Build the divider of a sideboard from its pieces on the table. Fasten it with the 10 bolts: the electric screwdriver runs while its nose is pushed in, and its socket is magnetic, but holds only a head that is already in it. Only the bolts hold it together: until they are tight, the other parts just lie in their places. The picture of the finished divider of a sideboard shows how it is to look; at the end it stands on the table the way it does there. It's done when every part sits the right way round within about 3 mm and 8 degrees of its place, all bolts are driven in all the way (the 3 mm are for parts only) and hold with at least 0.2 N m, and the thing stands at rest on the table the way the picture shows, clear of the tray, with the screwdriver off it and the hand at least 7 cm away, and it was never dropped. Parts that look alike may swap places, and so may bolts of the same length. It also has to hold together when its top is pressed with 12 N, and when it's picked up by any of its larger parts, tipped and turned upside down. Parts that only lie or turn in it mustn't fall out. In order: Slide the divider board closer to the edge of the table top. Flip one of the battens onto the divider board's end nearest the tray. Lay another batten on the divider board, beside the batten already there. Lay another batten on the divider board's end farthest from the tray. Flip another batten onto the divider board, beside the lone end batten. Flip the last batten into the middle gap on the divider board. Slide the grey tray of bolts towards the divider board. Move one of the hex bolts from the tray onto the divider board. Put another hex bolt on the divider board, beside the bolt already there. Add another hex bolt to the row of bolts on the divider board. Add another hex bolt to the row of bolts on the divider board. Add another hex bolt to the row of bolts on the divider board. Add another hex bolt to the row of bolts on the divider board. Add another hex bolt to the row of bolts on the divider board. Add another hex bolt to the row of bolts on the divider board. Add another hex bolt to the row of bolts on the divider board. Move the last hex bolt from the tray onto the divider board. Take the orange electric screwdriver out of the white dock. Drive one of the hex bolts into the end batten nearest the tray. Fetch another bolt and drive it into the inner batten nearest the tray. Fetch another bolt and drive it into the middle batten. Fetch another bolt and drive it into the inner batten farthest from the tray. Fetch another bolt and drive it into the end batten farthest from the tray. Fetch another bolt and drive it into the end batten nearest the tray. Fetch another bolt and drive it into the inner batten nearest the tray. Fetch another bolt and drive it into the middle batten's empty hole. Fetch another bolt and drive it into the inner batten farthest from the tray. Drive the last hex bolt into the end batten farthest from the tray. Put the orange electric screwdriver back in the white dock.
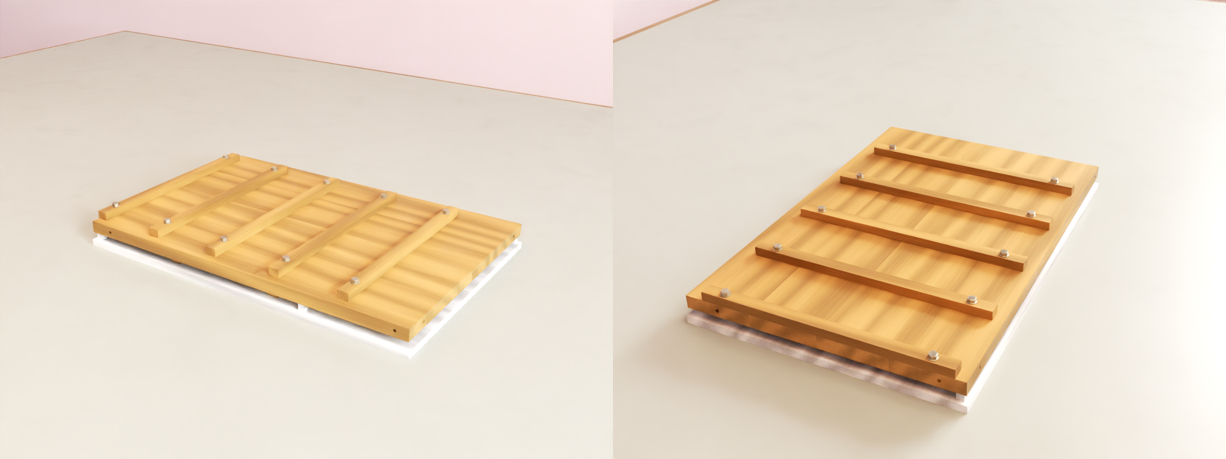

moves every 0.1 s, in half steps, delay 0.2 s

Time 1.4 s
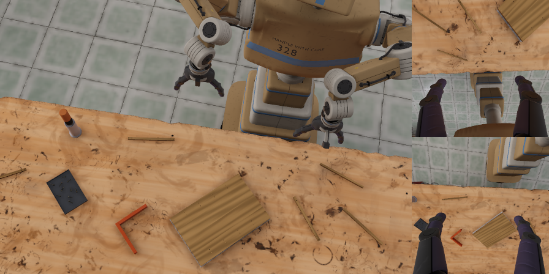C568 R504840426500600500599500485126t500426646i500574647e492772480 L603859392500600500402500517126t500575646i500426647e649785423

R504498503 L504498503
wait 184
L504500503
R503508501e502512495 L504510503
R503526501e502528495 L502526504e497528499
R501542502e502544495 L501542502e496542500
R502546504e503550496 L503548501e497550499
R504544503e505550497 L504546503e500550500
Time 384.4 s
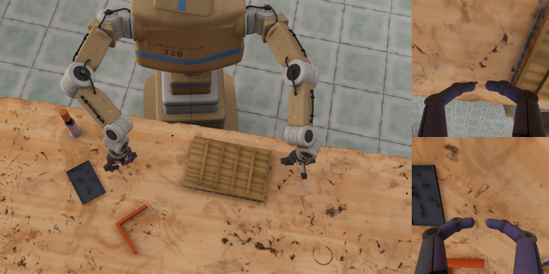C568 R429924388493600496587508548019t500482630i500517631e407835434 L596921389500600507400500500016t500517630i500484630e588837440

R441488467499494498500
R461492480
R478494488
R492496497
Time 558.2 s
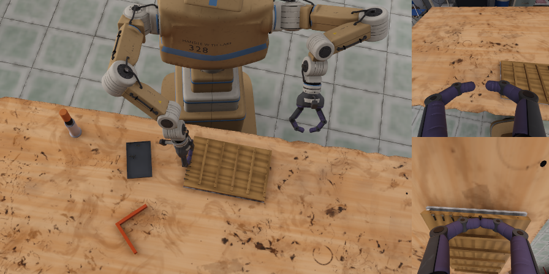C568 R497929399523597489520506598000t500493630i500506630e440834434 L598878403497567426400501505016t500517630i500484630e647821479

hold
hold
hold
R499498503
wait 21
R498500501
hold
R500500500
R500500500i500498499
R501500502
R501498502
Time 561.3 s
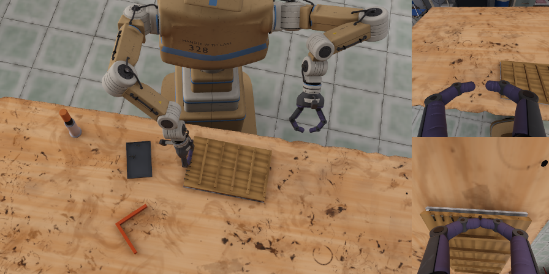C568 R497930399523597489520506598000t500493630i500506630e441834434 L598878403497567426400501505016t500517630i500484630e647821479

R501496502
R501494502
hold
hold
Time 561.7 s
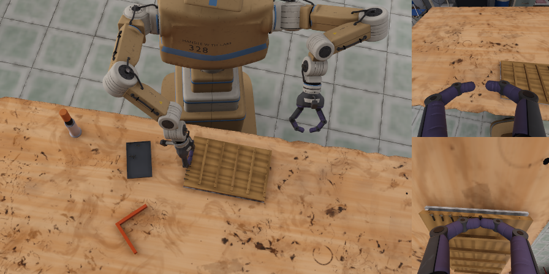C568 R497930399523597489520506598000t500493630i500506630e441834434 L598878403497567426400501505016t500517630i500484630e647821479

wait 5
Rt500501500i500499499
Rt500501500i500499500
Rt500498500i500502500
Rt500496500i500503500
hold
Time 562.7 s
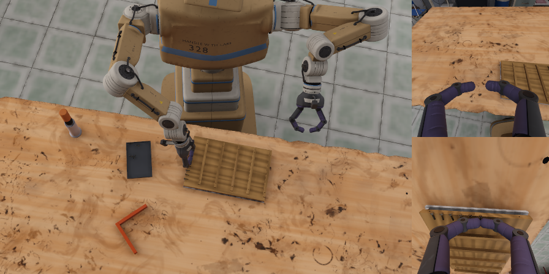C568 R498930399523597489520506598000t500493630i500507631e441834434 L598878403497567426400501505016t500517630i500484630e647821479

Rt500498500i500503500
hold
hold
Rt500499500
R498496501
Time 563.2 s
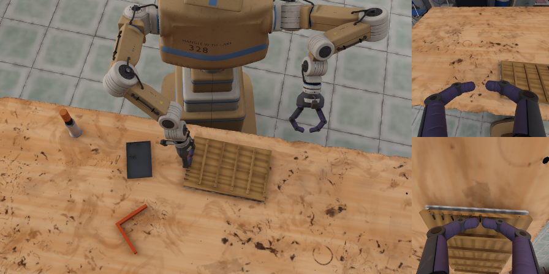C568 R498930399523597489520506598005t500489630i500510630e441834434 L598878403497567426400501505016t500517630i500484630e647821479

R501494502i500501500
R501492502
R499488503t500499500i500501500
R497482504i500501500
R497474504t500499500i500501500
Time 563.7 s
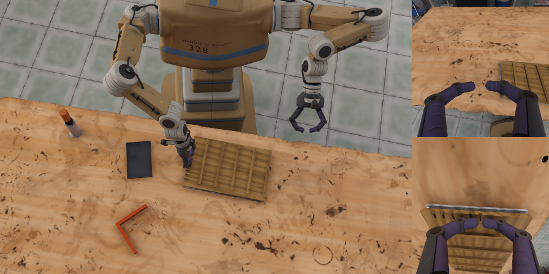C568 R498929398523597489520506598006t500488630i500511630e442834434 L598878403497567426400501505016t500517630i500484630e647821479

R498468501
R500474500
R498488501
hold
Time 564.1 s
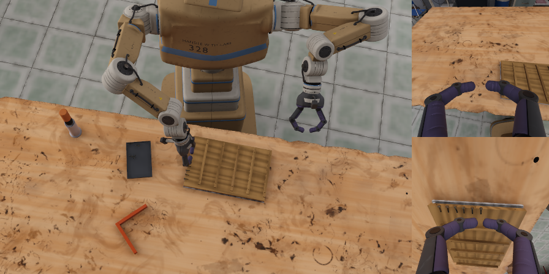C568 R498924398523597489520506598008t500487630i500512630e441831435 L598878403497567426400501505016t500517630i500484630e647821479

hold
hold
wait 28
R495496503500504500500
R490498503502512499500
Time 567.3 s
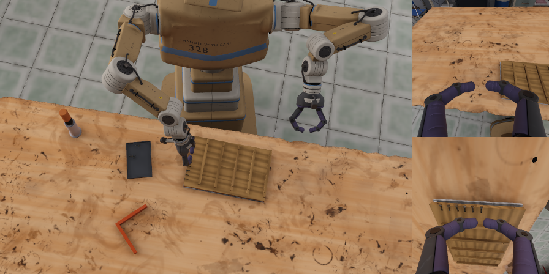C568 R498923398523597489520506598008t500487630i500512630e441830435 L598878403497567426400501505016t500517630i500484630e647821479

R479498504504528500500
R467500506509544500500
R456500506513560498500
R451502505515572499500
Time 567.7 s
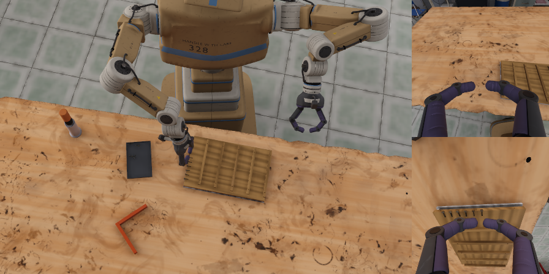C568 R495923399521597489535503594008t500487630i500512630e439830436 L598878403497567426400501505016t500517630i500484630e647821479

R446502505515578499500e475508504
R444502504515582499500
R444500504513582500500
R445500506513580500500
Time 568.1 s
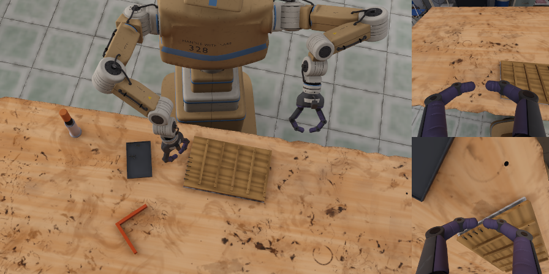C568 R484924399516598489579494561008t500487630i500512630e432832436 L598878403497567426400501505016t500517630i500484630e647821479

R447500506513580498500
R445500507511582499500
R445500506511582499500e477506507
R445502503511582499500
